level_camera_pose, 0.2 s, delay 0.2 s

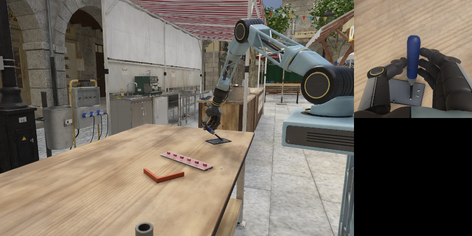R 221 340 1654, -24 92 31, 79 0 61, 25, tips 0 -26 175, 30 23 178, 0 23 177, -30 23 177. Base. Camera 1177, 0 16 99, 100 0 0
R555585664476592531579500561025t500500500i500500500m500500500r500500500 B500500500

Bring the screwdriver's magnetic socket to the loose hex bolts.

R557585661475592531579500561010t500524490i500485495m500487496r500485495
